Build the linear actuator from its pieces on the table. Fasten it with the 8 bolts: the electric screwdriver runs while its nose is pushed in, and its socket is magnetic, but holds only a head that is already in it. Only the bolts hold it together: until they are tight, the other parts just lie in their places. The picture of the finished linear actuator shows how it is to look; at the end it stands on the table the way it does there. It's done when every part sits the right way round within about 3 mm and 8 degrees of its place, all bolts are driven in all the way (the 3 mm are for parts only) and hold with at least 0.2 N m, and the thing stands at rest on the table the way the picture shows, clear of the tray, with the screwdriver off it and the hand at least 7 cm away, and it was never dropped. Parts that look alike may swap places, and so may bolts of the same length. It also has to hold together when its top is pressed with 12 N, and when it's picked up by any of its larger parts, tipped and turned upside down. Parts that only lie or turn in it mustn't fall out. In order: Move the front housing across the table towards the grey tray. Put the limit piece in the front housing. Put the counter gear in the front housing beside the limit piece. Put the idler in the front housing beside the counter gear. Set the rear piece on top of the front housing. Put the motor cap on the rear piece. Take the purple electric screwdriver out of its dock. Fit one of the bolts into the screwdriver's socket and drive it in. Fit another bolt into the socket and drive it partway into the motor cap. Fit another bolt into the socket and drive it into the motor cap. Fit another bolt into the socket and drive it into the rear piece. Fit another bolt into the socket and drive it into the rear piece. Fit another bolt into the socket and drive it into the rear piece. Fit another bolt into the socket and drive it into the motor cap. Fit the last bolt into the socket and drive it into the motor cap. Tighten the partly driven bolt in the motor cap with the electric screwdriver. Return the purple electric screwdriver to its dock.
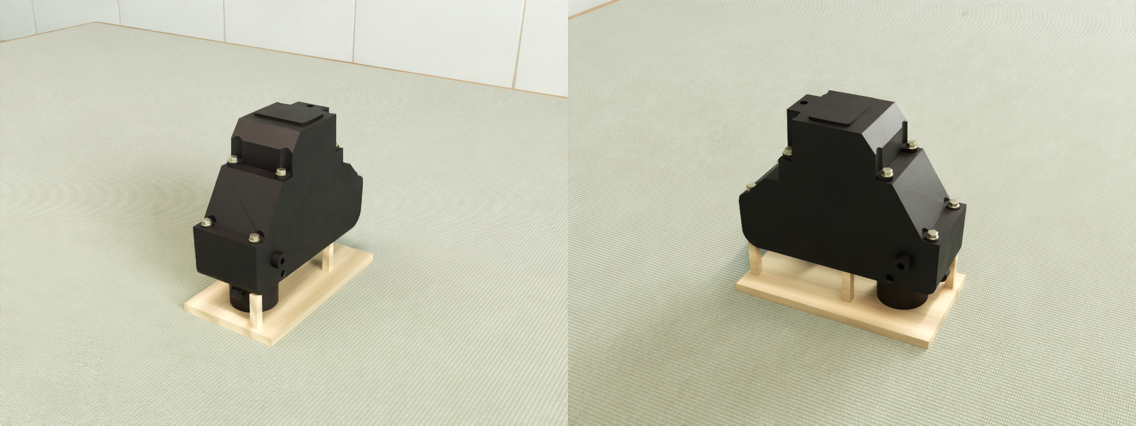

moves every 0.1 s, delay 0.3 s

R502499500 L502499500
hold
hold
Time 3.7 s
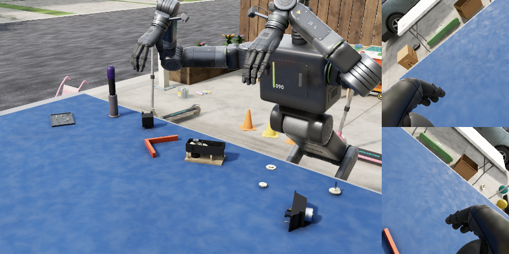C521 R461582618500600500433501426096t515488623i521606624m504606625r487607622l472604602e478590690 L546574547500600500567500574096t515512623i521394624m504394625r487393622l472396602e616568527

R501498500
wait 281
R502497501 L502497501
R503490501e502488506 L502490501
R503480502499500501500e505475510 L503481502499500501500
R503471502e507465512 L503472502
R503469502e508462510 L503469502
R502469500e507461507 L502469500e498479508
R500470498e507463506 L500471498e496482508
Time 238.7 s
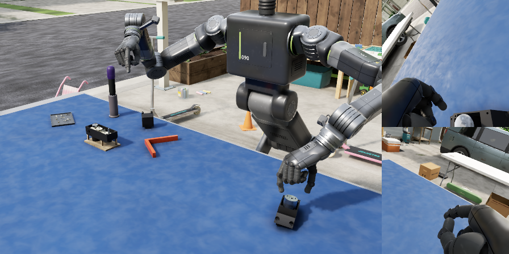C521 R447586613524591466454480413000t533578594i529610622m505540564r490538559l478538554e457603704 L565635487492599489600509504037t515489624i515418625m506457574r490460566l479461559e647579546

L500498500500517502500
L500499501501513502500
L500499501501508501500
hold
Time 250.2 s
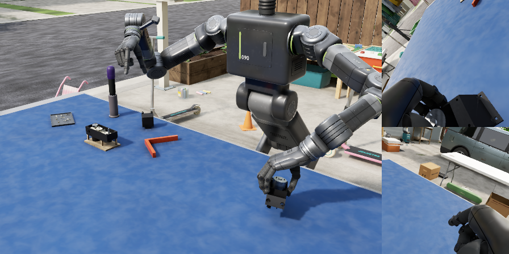C521 R447586613524591466454480413072t515488623i515606624m506543574r490540566l479539559e457603704 L553640496487599494597511477044t515483624i521425625m504425625r487425622l472429609e636585543

L459486531502479499500
L458486532503479499500
L457485532503479499500i499517496
L457485532502479499500
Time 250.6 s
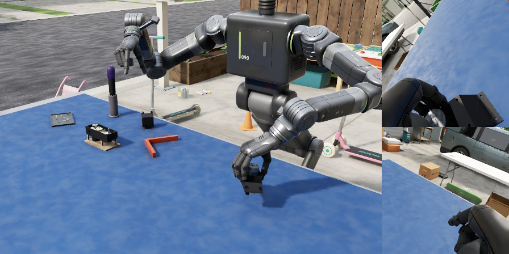C521 R446586613524591466454480413072t515488623i515606624m506543574r490540566l479539559e457603704 L536635508491599494599509505044t515483624i521425625m504425625r487425622l472429609e635583542

L458484532502479499500
L459486532502479498500
L459486532502479498500e448505497
L459487533502479499500
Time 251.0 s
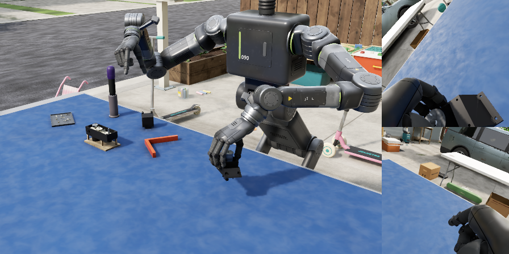C521 R446586613524591466454480413072t515488623i515606624m506543574r490540566l479539559e457603704 L519631521495600495594506533043t515483624i521425625m504425625r487425622l472429609e625584539

L460486532502480499500
L463487529502482499500
L468488524502485499500
L476491518502488499500r501505499
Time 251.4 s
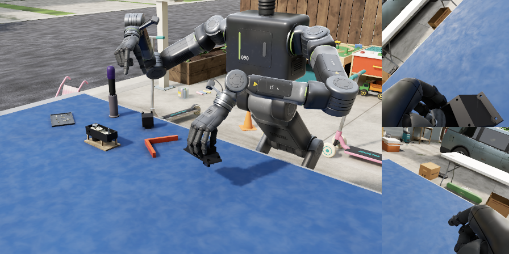C521 R446586613524591466454480413072t515488623i515606624m506543574r490540566l479539559e457603704 L503626533498600497581503558043t515483624i521425625m504425625r487425622l472429609e605587538

L485492511501492499500e475495506
L493495506500496500500
Lr500504499
hold
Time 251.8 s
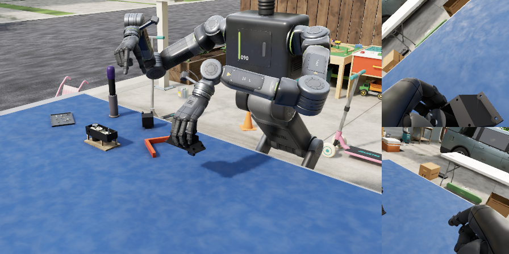C521 R446586613524591466454480413072t515488623i515606624m506543574r490540566l479539559e457603704 L491623542500600500568500573043t515483624i521425625m504425625r488425622l472429609e586587542

L501498500500500500500
L501497500
hold
hold
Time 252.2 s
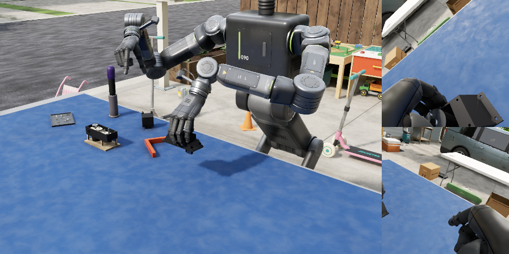C521 R446586613524591466454480413072t515488623i515606624m506543574r490540566l479539559e457603704 L490623543500600500567500574043t515483624i521425625m504425625r488425621l472429609e582586543

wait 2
B500499500
B500494500
B500486500
B500478501
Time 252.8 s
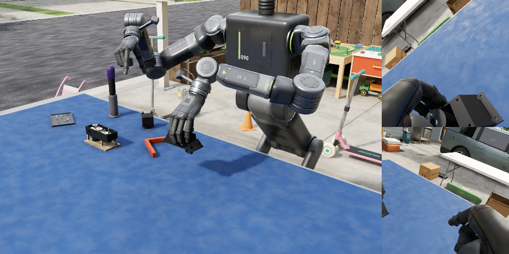C521 R446586613524591466454480413072t515488623i515606624m506543574r490540566l479539559e457603704 L490622543501600500567500574043t515483624i521425625m504425625r488425621l472429609e582586543

B500470501
Lm500510497 B501462500
B501455500
B500450501
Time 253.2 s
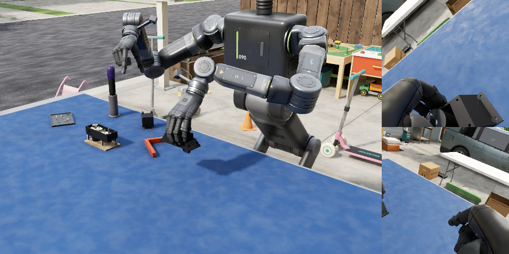C521 R443586616524591466454480413072t515488623i515606624m506543574r490540566l479539559e453603708 L486623546500600500567500575043t515483624i521425625m504425625r488425621l472429609e579586546

B500445501
B501441501
B501438501
B500436501
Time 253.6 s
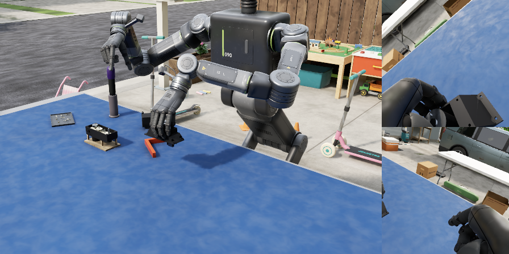C521 R429586628524591466454480413072t515488623i515606624m506543574r490540566l479539559e439603719 L473623558500600500567500575043t515483624i521425625m504425625r488425621l472429609e565586559

B500435501
B501435501
B501436501
B501438501
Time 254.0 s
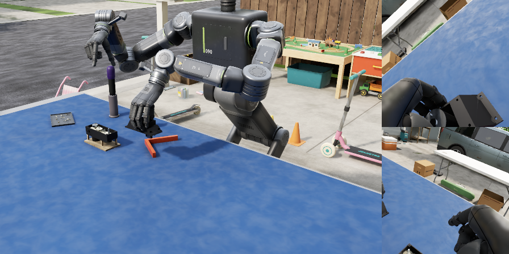C521 R410586645524591466455480413072t515488623i515606624m506543574r490540566l479539559e420603737 L453623576500600500566500575043t515483624i521425625m504425625r488425621l472429609e546586576

B500442500
B500446500
B500452501
B501457501
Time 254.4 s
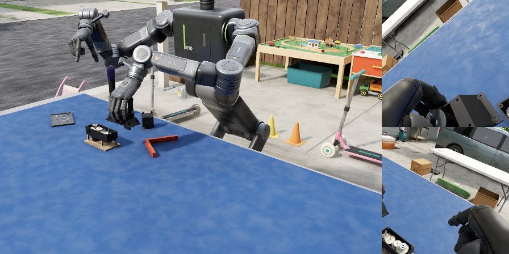C521 R389586663525591466455480413072t515488623i515606624m506543574r490540566l479539559e399603754 L433622594501600500566500575043t515483624i521425625m504425625r488425621l472429609e526586594

B501464501
B500472500
B500480500
B500487500
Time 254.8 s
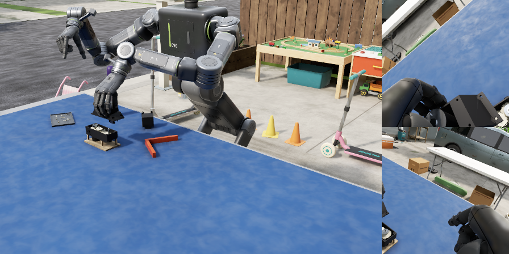C521 R374586677525591466455480413072t515488623i515606624m506543574r490540566l479539559e383603768 L418622608501600500566500575043t515483624i521425625m504425625r488425621l472429609e511586608

hold
hold
hold
hold
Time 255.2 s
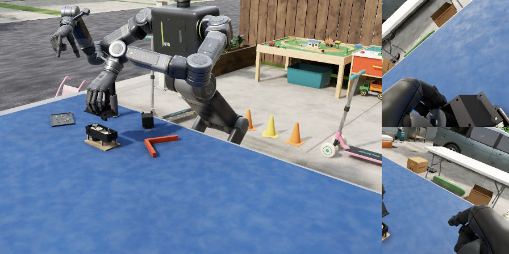C521 R367586683525591466455480413072t515488623i515606624m506543574r490540566l479539559e376603774 L411622614501600500566500575043t515483624i521425625m504425625r488425621l472429609e504586614

hold
hold
hold
hold
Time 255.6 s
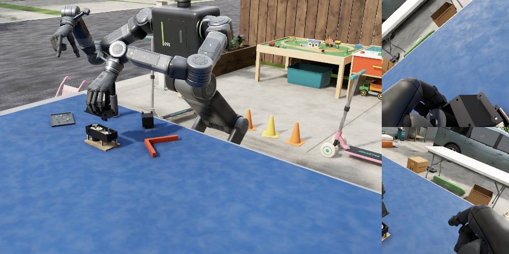C521 R367586683525591466455480413072t515488623i515606624m506543574r490540566l479539559e376603774 L411623613500600500566500575043t515483624i521425625m504425625r488425621l472429609e504586614

hold
hold
hold
hold
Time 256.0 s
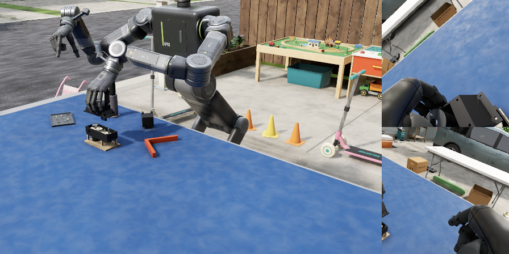C521 R367586683525591466455480413072t515488623i515606624m506543574r490540566l479539559e376603774 L411622614501600500566500575043t515483624i521425625m504425625r488425621l472429609e504586614

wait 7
Lr500503500
hold
hold
Lr501504499
hold
hold
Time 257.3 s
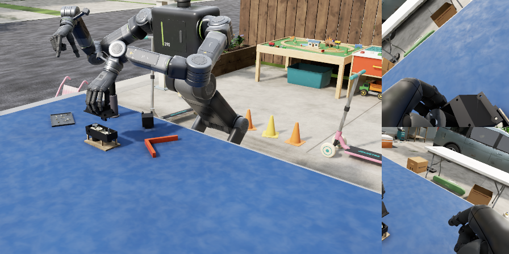C521 R367586683525591466455480413072t515488623i515606624m506543574r490540566l479539559e376603774 L411622614501600500566500575043t515483624i521425625m504425625r487425622l472429609e504586614

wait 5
Lr500503500
hold
hold
Lr500504499
hold
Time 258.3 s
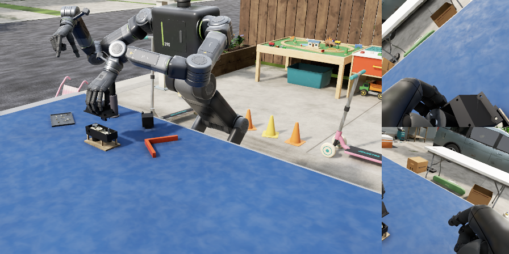C521 R367586683525591466455480413072t515488623i515606624m506543574r490540566l479539559e376603774 L411622614501600500566500575043t515483624i521425625m504425625r488425622l472429609e504586614

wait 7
R502500500t500508501i500497501
R502503497499500499500t500509501i500491502
R503507493498500497500t500508501i500489502 L501496501
R505514488497500493500t500506500
R508521483497500490500t500505500i500496500 L502495502500501500500
R510530476495500487500i500499500 L502497502
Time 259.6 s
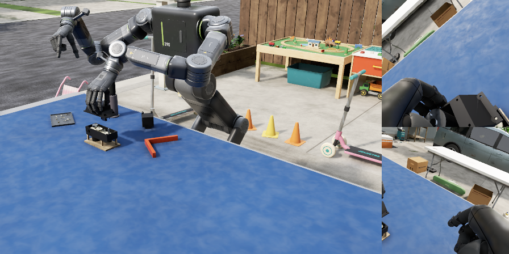C521 R367587683525591466455480413063t515494624i515602625m506543574r490540566l479539559e377604774 L411622614501600500566500575043t515483624i521425625m504425625r488425622l472429609e504586614

R512536471494500486500t500505500i500496500m500500497r500500498l500501498 L502499501
R513540469494501485500t500505500i500496500r500500497l500500498 L502502501
R514540469494502484500t500499500i500499499m500500501r500500501l500500501 L502503501
R515540468495503484500r500500502 L501504500
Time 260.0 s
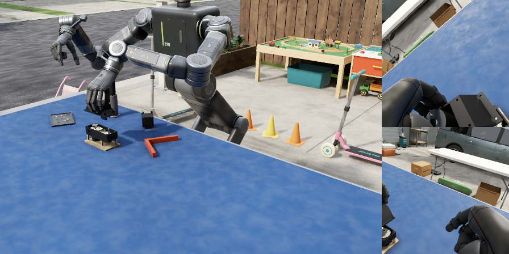C521 R369595676536585462453481414052t516501624i515593626m506543574r490540566l479539559e381611771 L411622614501600500567500575043t515483624i521425625m504425625r488425622l472429609e504586614

R515541467495504485500i500502500m500500502 L501505500
R515541467496505486500 L501505500
R514541467497505486500 L501505500t500470492
R515540466497505486500 L501505500
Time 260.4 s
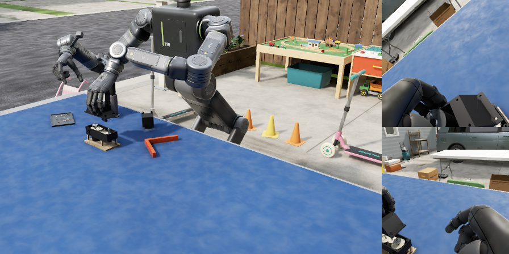C521 R375611663553572455447486416050t516502624i515591625m506543574r490540566l479539559e390622766 L411624614501600500567500575043t515483624i521425625m504425625r488425622l472429609e504587615

R515540466497506487500 L502505501
R516538466498506489500 L501503501
R517535468499505491500 L501502501
R518528472500504494500
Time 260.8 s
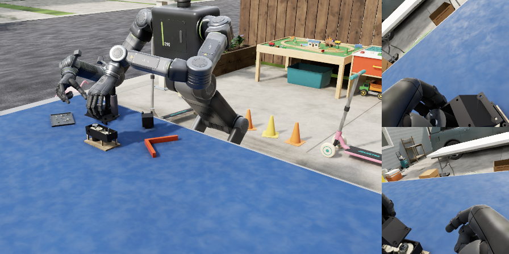C521 R380627649563557448440493420052t516501624i515592626m506543574r490540566l479539560e400630758 L411627614501600500567500575043t514483624i521425625m504425625r488425622l472429609e504589615

R519520479500502497500 L501500501t501470492
R515511487e504501494 L501499501
R511505493 L501500501
R505501498 L500499501
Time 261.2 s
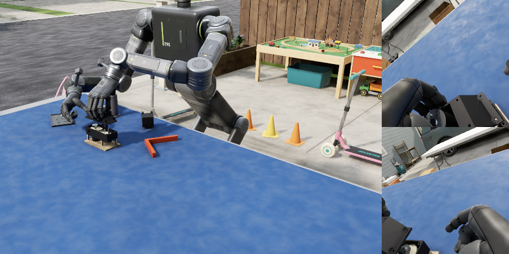C521 R387641636567548443435500424052t516501624i515592626m506543574r490540566l479539560e409634749 L411629614501600500567500575043t514483624i521425625m504425625r488425622l472429609e504590615

hold
hold
hold
hold
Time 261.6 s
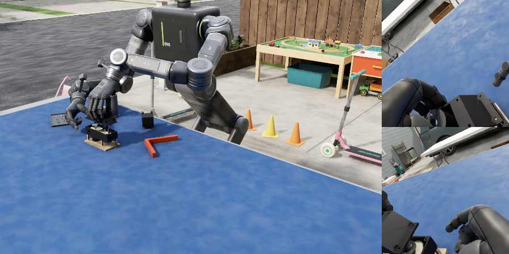C521 R391645632567547442434501425052t516501624i515592626m506543574r490540566l479539560e410634747 L411630614501600500567500575043t514483624i521425625m504425625r488425622l472429609e504590615

hold
R500499500
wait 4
Lt502470492r500503500
hold
hold
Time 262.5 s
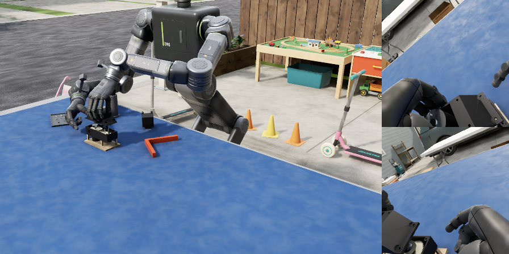C521 R391645631567547442434501425052t516501624i515592626m506543574r490540566l479539560e410634747 L411630614501600500567500575043t514483624i521425625m504425625r488425622l472429609e504590615

Lr500504499
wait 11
Lr500503500
hold
hold
Lt501470492r500504499
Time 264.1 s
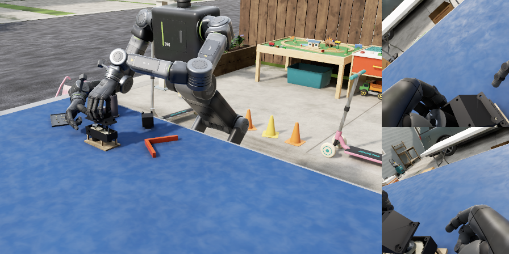C521 R391645631567547442434501425052t516501624i515592626m506543574r490540566l479539560e410634747 L411630614501600500567500575043t515483624i521425625m504425625r487425622l472429609e504590615

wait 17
Lt500469492
hold
hold
Lr501504500
hold
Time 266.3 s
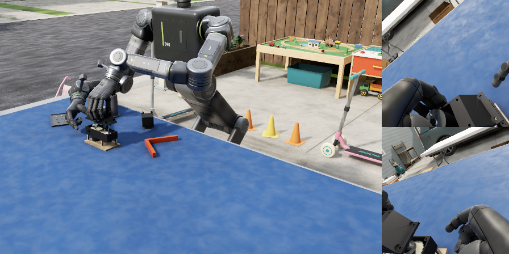C521 R391645631567547442434501425052t516501624i515592626m506543574r490540566l479539560e410634747 L411630614501600500567500575043t515483624i521425625m504425625r487425622l472429609e504590615

hold
hold
Lr500505499
Lt501470492
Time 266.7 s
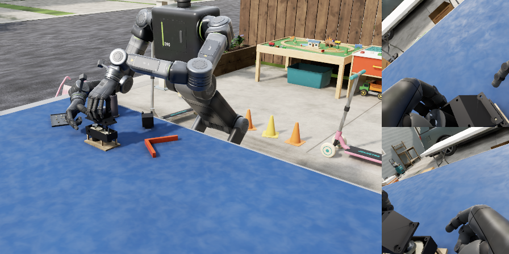C521 R391645631567547442434501425052t516501624i515592626m506543574r490540566l479539560e410634747 L411630614501600500567500575043t514483624i521425625m504425625r487425622l472429609e504590615

hold
hold
hold
Lt502469492
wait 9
Re494498503
Re485493508
Re476489512
Re473485513
Re472484511 Li500516497
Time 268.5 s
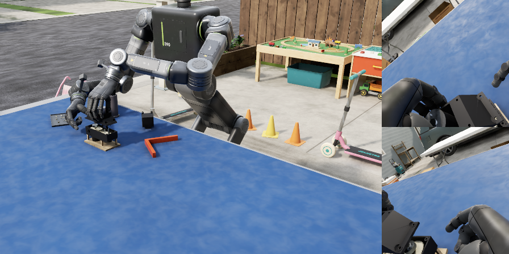C521 R391645631567547442434501425052t516501624i515592626m506543574r490540566l479539560e410634747 L411630614501600500567500575043t515483624i521425625m504425625r487425622l472429609e504590615

Re473482510
Re474481508
R501498501e475479506
Re478480504
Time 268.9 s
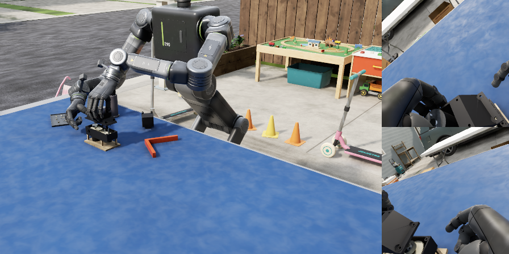C521 R391645631567547442434501425052t516501624i515592626m506543574r490540566l479539560e400629752 L411630614501600500567500575043t515483624i521425625m504425625r487425622l472429609e504590615

hold
hold
R501499501
hold
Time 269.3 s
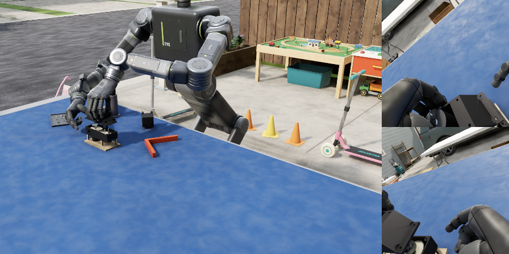C521 R391645631567547442434501425052t516501624i515592626m506543574r490540566l479539560e390621755 L411630614501600500567500575043t515483624i521425626m504425625r487425622l472429609e504590616

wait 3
R503500499 L501499500
R506501496 L500501500501501500500
R509503493499500500500 L500503500502501500500
R511503491t499502500i500499500 L499503500502501500500
